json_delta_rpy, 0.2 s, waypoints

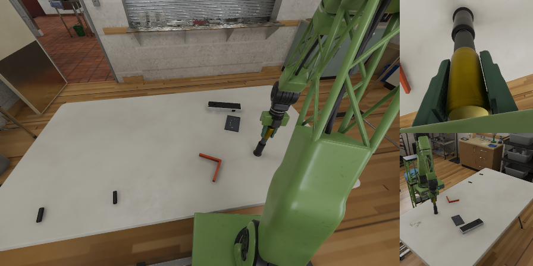R 535 -129 160, -13 1 -99, -2 -100 -1, 35. Base. Head 2 48. Camera 19 197 747, 67 2 -74, 3 -100 0

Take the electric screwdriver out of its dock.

{"arm": {"position": {"x": -0.3, "y": -0.1, "z": 0.4}, "rotation": {"roll": -0.3, "pitch": -0.2, "yaw": -0.5}, "grip": 0.00}}
